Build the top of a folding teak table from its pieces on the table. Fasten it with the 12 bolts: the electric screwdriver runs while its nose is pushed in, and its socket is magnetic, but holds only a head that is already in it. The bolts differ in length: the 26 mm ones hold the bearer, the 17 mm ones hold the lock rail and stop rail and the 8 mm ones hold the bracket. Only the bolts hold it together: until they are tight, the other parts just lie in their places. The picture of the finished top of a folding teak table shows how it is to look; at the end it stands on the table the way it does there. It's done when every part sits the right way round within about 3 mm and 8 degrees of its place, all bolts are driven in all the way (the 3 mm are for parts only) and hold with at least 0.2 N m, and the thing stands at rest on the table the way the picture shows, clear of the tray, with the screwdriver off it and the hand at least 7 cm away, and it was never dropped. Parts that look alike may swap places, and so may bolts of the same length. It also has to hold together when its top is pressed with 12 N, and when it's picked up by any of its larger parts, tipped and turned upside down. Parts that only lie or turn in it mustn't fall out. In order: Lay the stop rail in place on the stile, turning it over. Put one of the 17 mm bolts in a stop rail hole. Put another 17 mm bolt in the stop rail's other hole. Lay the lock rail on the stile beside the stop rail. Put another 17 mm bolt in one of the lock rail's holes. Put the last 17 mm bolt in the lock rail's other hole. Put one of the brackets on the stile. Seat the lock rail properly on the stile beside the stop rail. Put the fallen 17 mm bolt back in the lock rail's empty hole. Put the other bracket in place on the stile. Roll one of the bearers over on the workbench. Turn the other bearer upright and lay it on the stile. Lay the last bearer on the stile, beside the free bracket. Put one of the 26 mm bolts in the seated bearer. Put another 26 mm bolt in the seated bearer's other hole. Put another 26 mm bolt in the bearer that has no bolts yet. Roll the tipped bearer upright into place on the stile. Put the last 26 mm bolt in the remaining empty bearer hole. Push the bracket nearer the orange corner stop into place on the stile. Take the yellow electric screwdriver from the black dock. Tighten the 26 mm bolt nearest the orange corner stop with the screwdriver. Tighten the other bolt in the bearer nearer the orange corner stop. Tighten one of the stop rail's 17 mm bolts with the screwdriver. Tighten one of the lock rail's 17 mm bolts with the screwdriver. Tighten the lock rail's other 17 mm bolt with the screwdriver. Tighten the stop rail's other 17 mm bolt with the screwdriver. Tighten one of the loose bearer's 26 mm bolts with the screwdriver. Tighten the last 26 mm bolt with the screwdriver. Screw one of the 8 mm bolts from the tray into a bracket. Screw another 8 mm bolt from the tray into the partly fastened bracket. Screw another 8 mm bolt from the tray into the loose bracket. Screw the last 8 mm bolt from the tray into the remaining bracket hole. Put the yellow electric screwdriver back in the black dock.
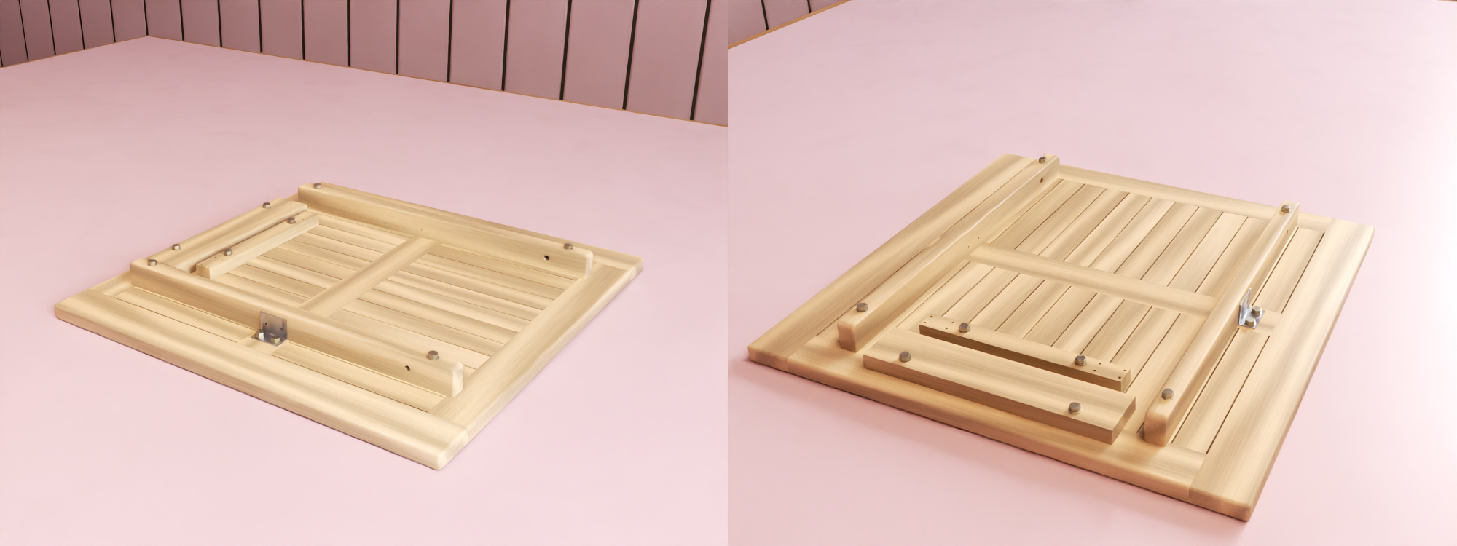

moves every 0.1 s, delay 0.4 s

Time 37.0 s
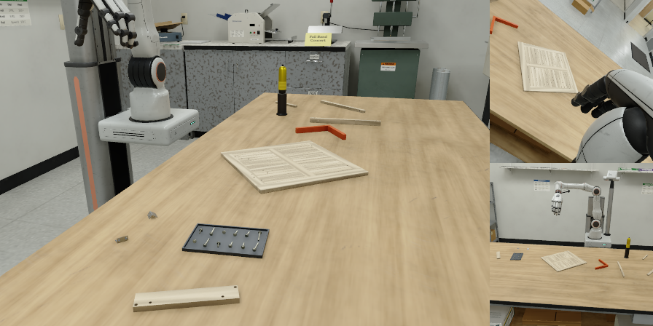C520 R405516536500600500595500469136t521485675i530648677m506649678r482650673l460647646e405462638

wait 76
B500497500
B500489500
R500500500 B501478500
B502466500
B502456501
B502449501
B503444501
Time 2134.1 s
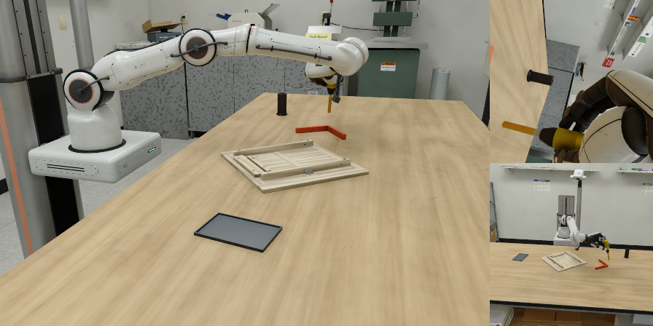C520 R572557606550541576420487559026t522542677i534591678m509588678r485562579l468560572e466522548

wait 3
R498498501499499498500
R497497502497498496500
R496496504495496494500
R495496506494495491500
R494497508492494489500
R493496509490493487500
R493496510490492487500
R493496510490491487500
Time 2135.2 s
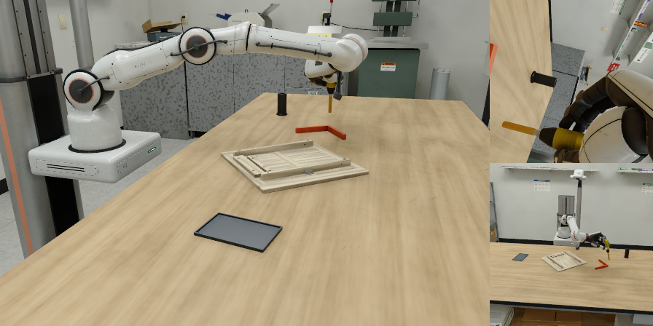C520 R572556607549542576418494557026t522542677i534591678m509588678r485562579l468560572e466521549

R493497509490491487500
R493496510491490488500
R494496509491490488500
R494496509491490488500
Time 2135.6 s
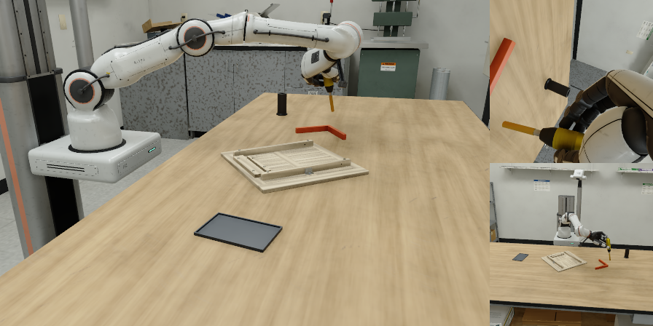C520 R570555612550542576413517547026t522542677i534591678m509588678r485562579l468560572e464515553

R493495509491489488500
R494496508491489488500
R495497508492489489500
R494496508492488489500
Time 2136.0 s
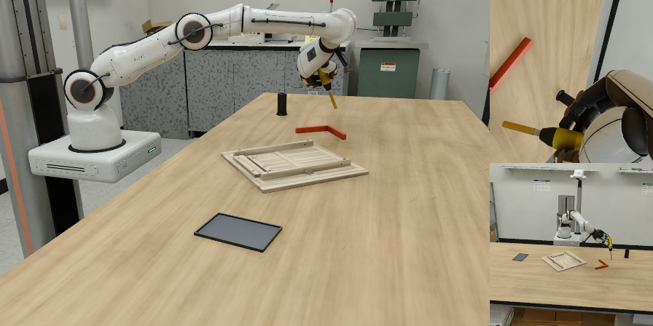C520 R568555616547544577413540530026t522542677i534591678m509588678r485562579l468560572e462512557

R494496509492488489500
R495495509492488489500
R495496509492488489500
R495497508493488489500
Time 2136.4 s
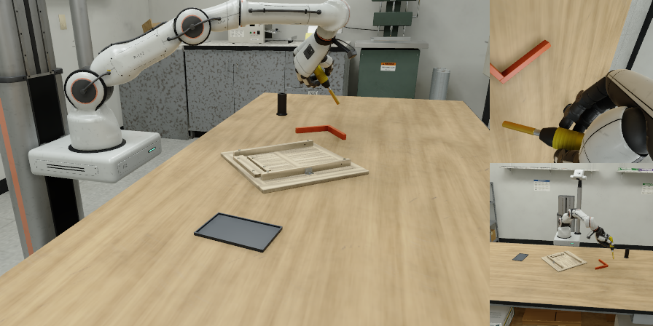C520 R565554620542546579419558509026t522542677i534591678m509588678r485562579l468560572e460509562

R494496508493487489500
R495495508493487490500
R495495509492487490500
R495497508492487490500
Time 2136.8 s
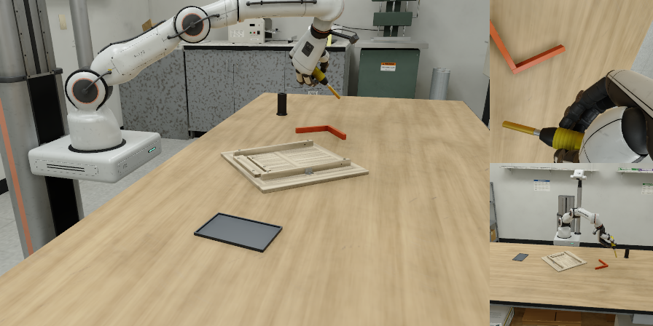C520 R563553624535549580431571487026t522543677i534591678m509588678r485562579l468560572e459507566

R495496508493486490500
R495495508493486491500
R496495509493487491500
R496496509493486491500
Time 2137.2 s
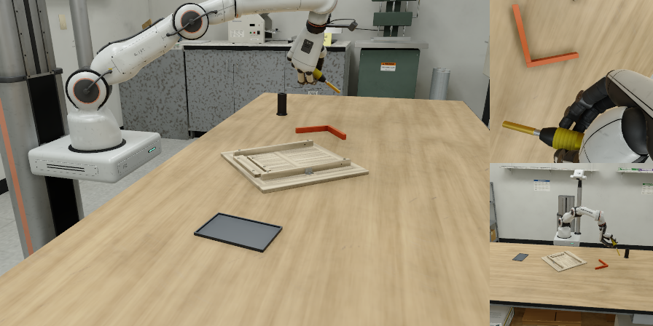C520 R561553628526553581448578466026t522543677i534591678m509588678r485562579l468560572e457505570

R495495508493486491500i499494498
R495495509493486491500
R495495509493485491500
R496496508493485492500
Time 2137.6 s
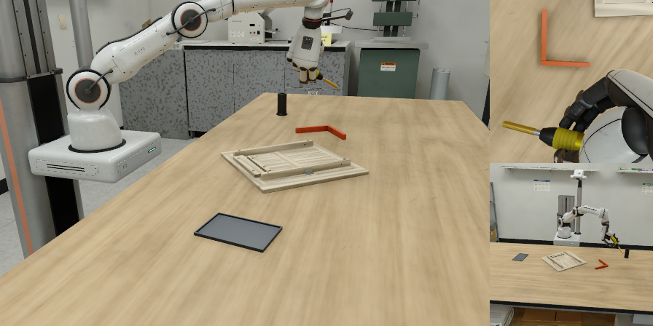C520 R560552632516558580469580448026t522543677i534591678m509588678r485562579l468560572e456504574

R496496508493486492500
R495496509493486492500
R495495509493485492500
R495495509493485493500
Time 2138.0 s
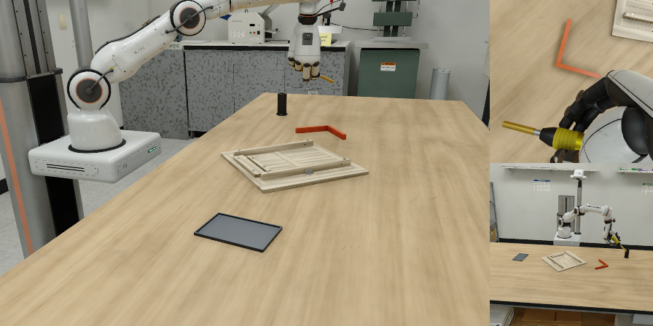C520 R557551636507565576493576435026t522543677i534591678m509588678r485562579l468560572e454503578

R496495509493485493500
R496496509493485492500t501511497
R495495509493485492500
R495494509493485493500
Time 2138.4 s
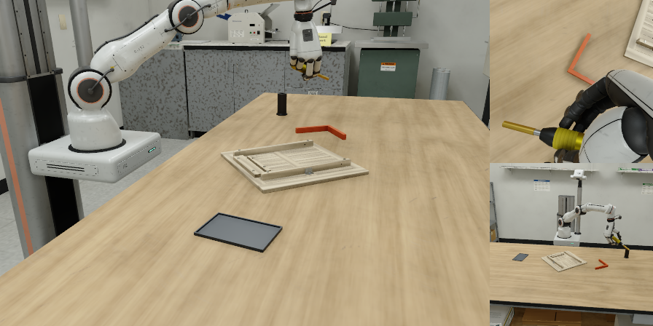C520 R556550640498573569517568429026t521543677i534591678m509588678r485562579l468560572e452502582

R495495509493485493500
R495497509492485493500
R495495510492485493500
R495495510493485494500
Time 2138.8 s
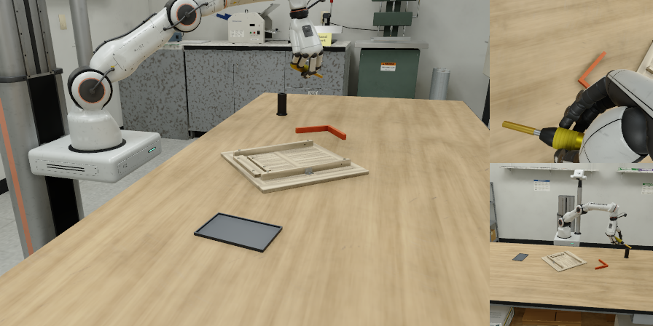C520 R554550644491581558541557429026t522543677i534591678m509588678r485562579l468560572e449501586

R495495509493485494500
R495495509492485493500
R494495510492485493500
R494496511492485494500
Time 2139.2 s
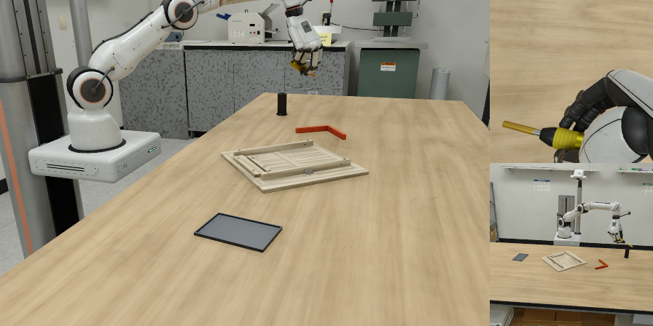C520 R552549647486588545563543435026t522543677i534591678m509588678r485562579l468560572e446499589

R494496510492485494500
R494496510492485494500
R493495509492485494500
R493495510492485494500
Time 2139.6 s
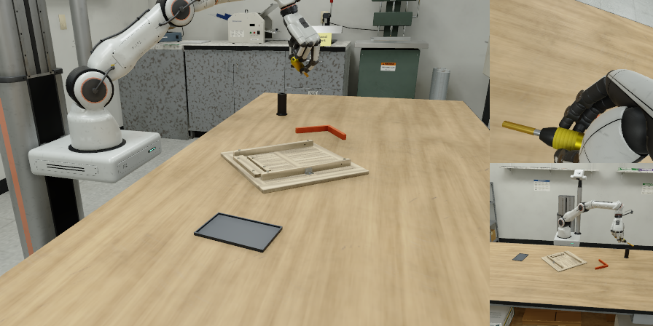C520 R550548651485594531580530448026t522543677i534591678m509588678r485562579l468560572e443497592

R494496510492485494500
R493497510492485494500
R493496509492485494500
R493496509491486494500
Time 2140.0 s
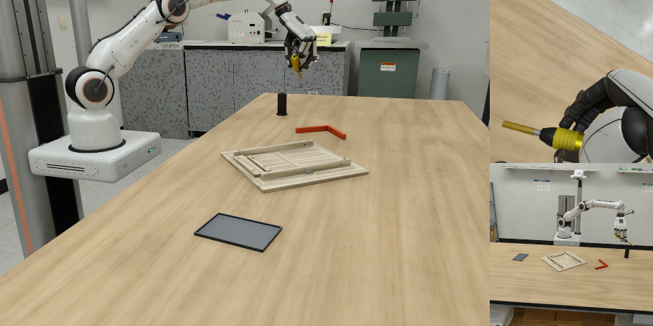C520 R548548655488598515592517465026t522543677i534591678m509588678r485562579l468560572e439494594

R494496509491486494500
R493496510491485494500
R493496509491485494500
R492497509491486494500
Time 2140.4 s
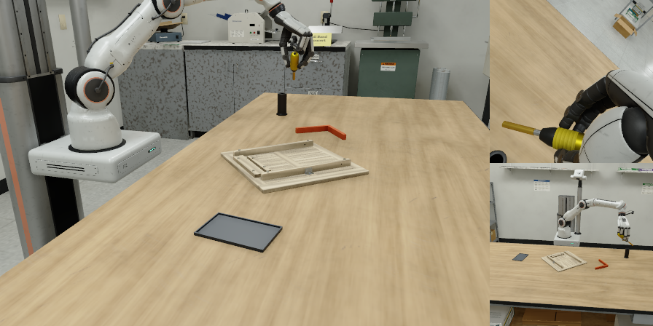C520 R547547658494600501598506484026t522542677i534591678m509588678r485562579l468560572e434491595

R492497509492486495500
R492497509491485495500
R493497509491485494500
R493497509491486494500
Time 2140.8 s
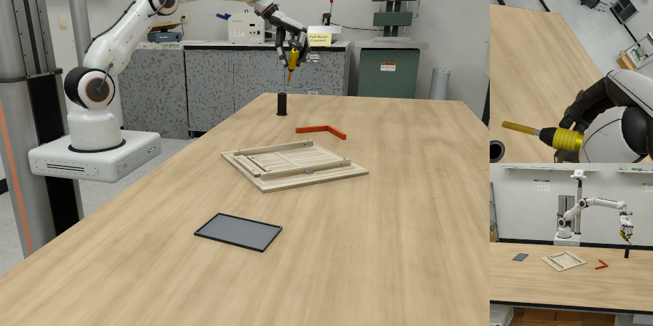C520 R545546662505599484599496510026t522543677i534591678m509588678r485562579l468560572e430488597

R492498509490486494500
R492498509490486494500
R492498508491486494500
R493498507491486494500
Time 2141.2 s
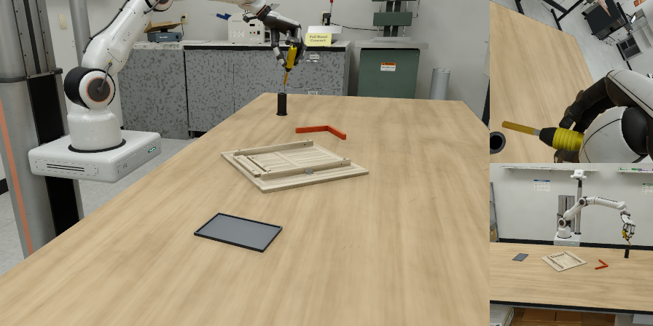C520 R543545666518594473594491532026t522542677i534591678m509588678r485562579l468560572e426485597

R492498507490486493500
R492499507490486493500
R492498508490486494500
R493498507490486494500
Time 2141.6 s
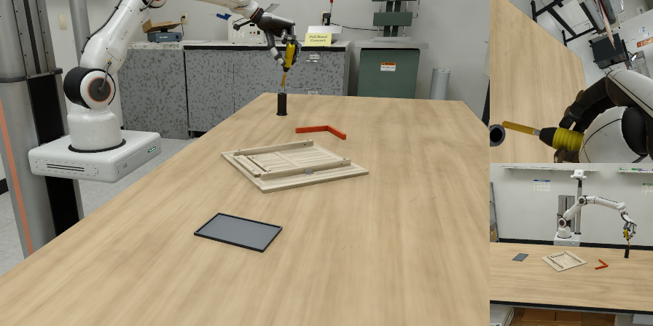C520 R541545670533587464584490553026t522543677i534591678m509588678r485562579l468560572e422483597

R493499507490487493500
R493499507490487493500
R493499506491488495500
R494499504493490496500
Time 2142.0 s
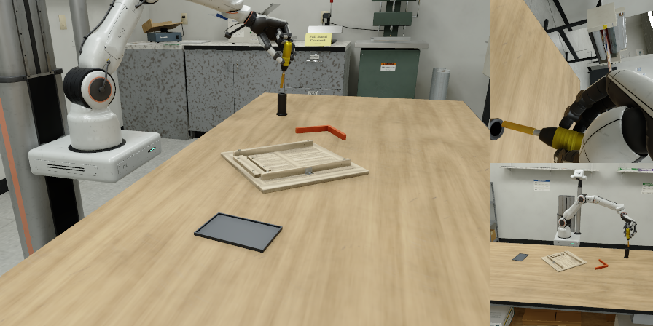C520 R539544673548578460572492569026t522543677i534591678m509588678r485562579l468560572e418480596

R496498503495493497500
R497498502497496498500
R498499500499498499500
hold
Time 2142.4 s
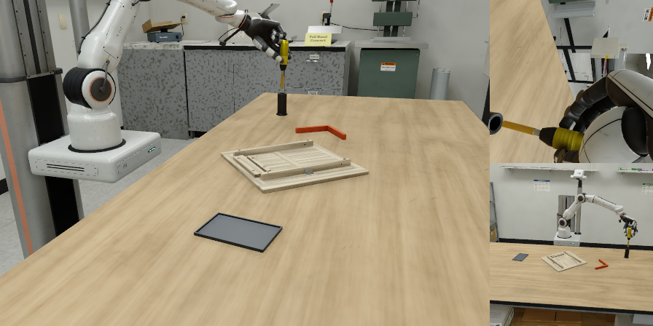C520 R537544676564566460555498583026t522543677i534591678m509588678r485562579l468560572e415478595

R499498499m500495497
hold
hold
hold
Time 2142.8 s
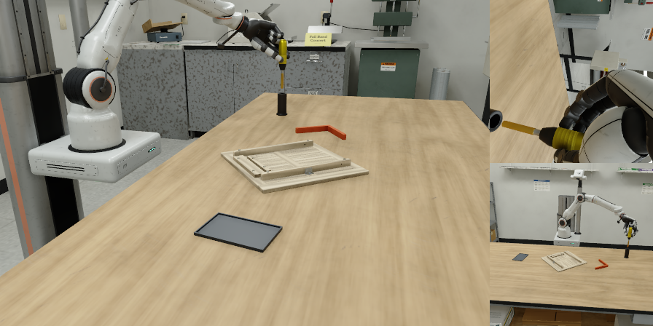C520 R536544678570560461547502588026t522543677i534591678m509588678r485562579l468560572e414477594

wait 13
Rm500495498
hold
hold
Ri499495499
hold
hold
hold
hold
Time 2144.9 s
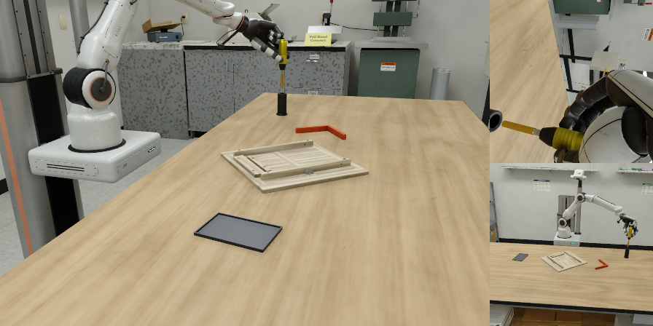C520 R536544678570560462547502588026t522543677i534591678m509588678r485562579l468560572e414477594

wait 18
R499499499
R499502499
R500504499
R500505498
R500505498
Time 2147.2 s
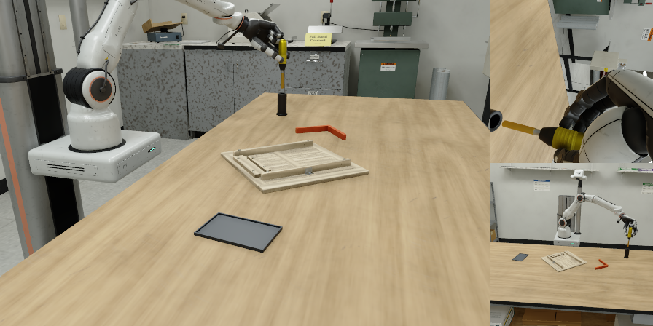C520 R536544678570560462547502588026t522543677i534591678m509588678r485562579l468560572e414477594

hold
hold
hold
hold
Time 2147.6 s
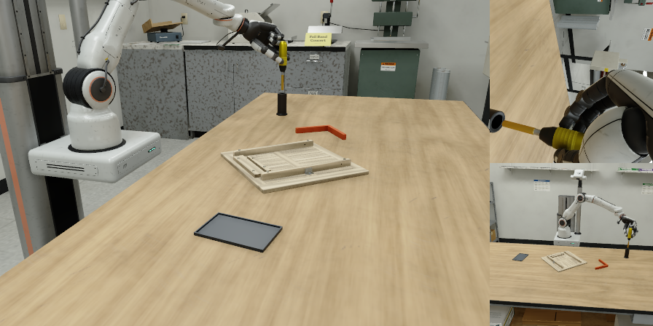C520 R537546678570560462547502588026t522543677i534591678m509588678r485562579l468560572e414478594

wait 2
R499500499
R499502499
R499504500
R499504500
R499503499
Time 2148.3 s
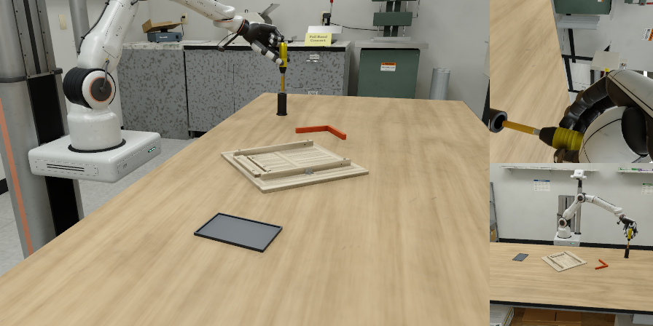C520 R537547678570560462547502588026t522543677i534591678m509588678r485562579l468560572e414478594

R499503499
R499503499
R499504499
R499503499
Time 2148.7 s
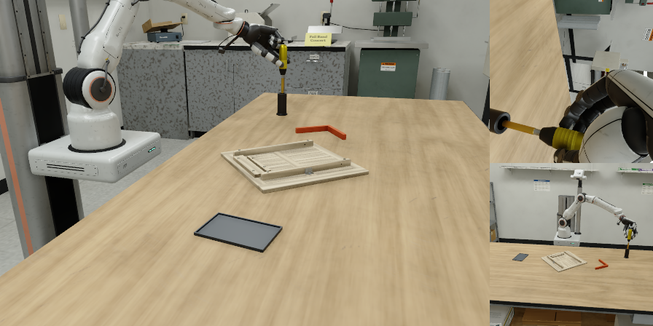C520 R537549678570560462547502588026t522543677i534591678m509588678r485562579l468560572e415478595

R499503499
R499502499
hold
hold
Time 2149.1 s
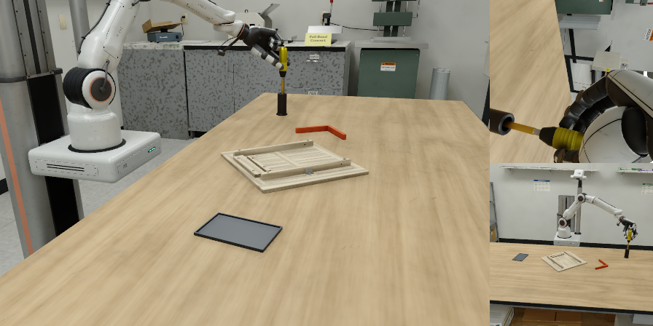C520 R537551678570560462547502588026t522543677i534591678m509588678r485562579l468560572e415478595

hold
hold
hold
R499502499
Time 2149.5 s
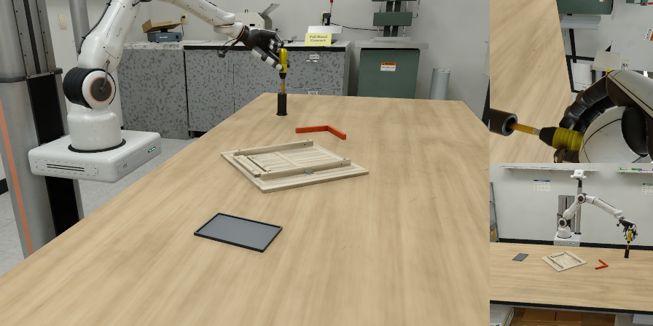C520 R537553678570560462547502588026t522543677i534591678m509588678r485562579l468560572e415479595

R499511500
R499518500
R499520500
R499518499
R499519499
R499516499
R499507499
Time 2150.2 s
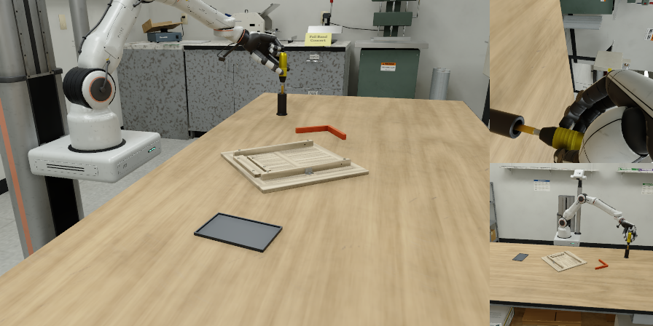C520 R537558678570560462547502588026t522543677i534591678m509588678r485562579l468560572e416480596

R499499499
R499498499501499500500
hold
R499498499500500500500
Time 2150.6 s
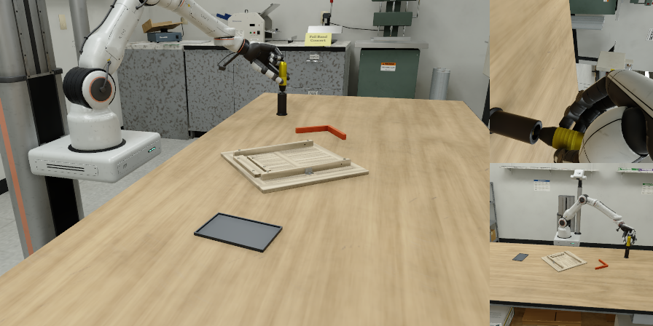C520 R537566678570560462547502588026t522543677i534591678m509588678r485562579l468560572e418482598

hold
hold
hold
hold
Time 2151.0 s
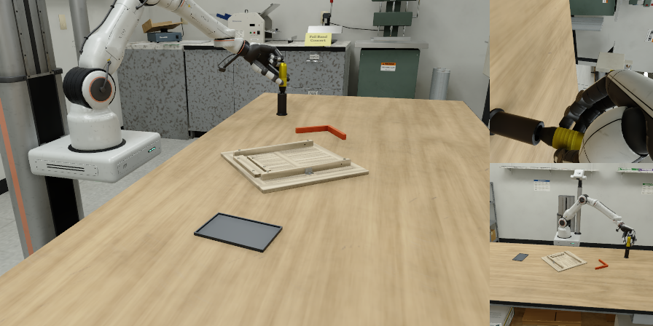C520 R537567678571560463546501589026t522543677i534591678m509588678r485562579l468560572e418482598

R499499500
R499501500
R499502499
R499501499
R499501499
R499502499
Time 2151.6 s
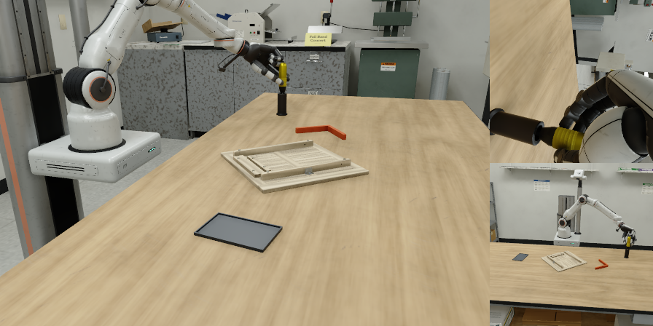C520 R537567678570560462546501589026t522543677i534591678m509588678r485562579l468560572e418482598

R499502499
R499501499
R499501499
R499501499
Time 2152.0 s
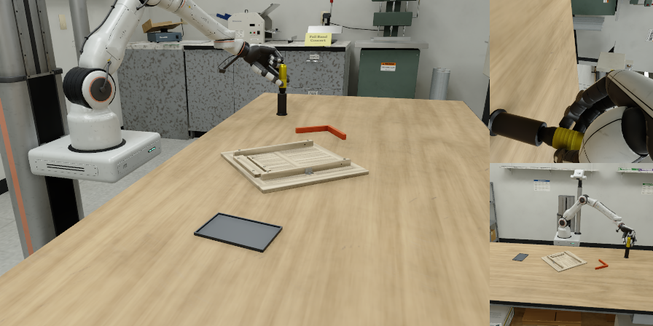C520 R537568678570560462546501589026t522543677i534591678m509588678r485562579l468560572e418482599

R499502500
R499502500
R500502500
R499498499
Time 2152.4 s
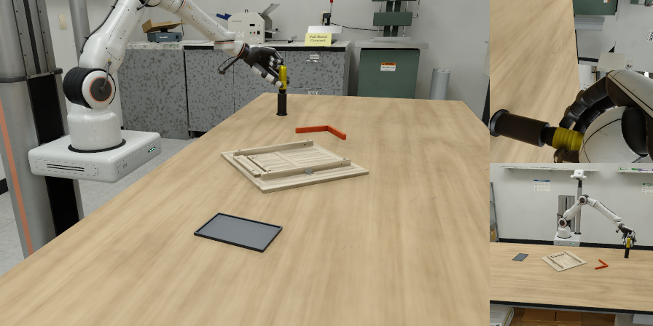C520 R537569678570560462546501589026t522543677i534591678m509588678r485562579l468560572e418482599

hold
hold
hold
hold
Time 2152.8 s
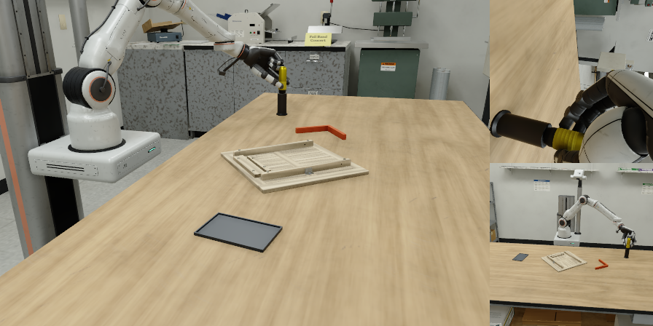C520 R537570678570560462546501589026t521542677i534590678m509588678r485562579l468560572e419483599

hold
Rt500506499i499497499m500497499
Rt500501500i500499500m500499500
Rt500499500i500501500m500501500
Rt500499500i500502500m500502500
R500499499t500498500i500502500m500502500
Rt500498500i500503500m500503500
Rt500492500i500507500m500509500r500499502l500499502
Rt500488500i500512500m500514500r500497509l501497507
Rt500489500i500511500m500513500r500498506l501498505
Rr501496506l501498508
